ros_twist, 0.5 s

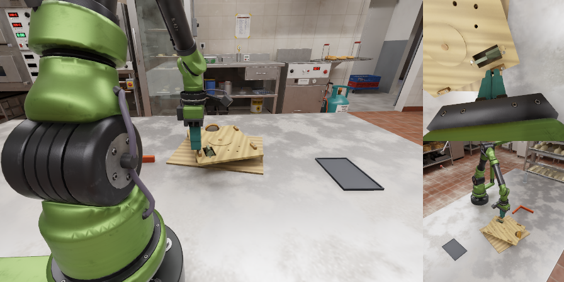R 340 -91 62, -1 0 -100, -100 4 1, 5. Camera -174 -122 314, 90 -2 -43, -3 -100 -1

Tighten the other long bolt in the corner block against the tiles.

twist: {linear: {x: 0.006, y: -0.004, z: 0.000}, angular: {x: 0.00, y: -0.01, z: -1.14}}
gripper: {position: 0.006}
